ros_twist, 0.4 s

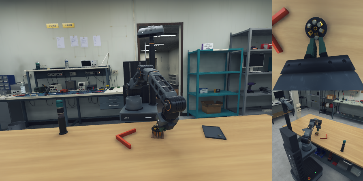R 496 199 68, -54 -24 -80, -40 92 0, 11. Base. Camera 1158 143 369, -98 -11 -15, -10 99 -4

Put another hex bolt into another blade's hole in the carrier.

twist: {linear: {x: -0.004, y: -0.001, z: -0.004}, angular: {x: 0.00, y: 0.00, z: 0.00}}
gripper: {position: 0.008}
cmd_vel: {linear: {x: 0.000, y: 0.000}, angular: {z: 0.000}}
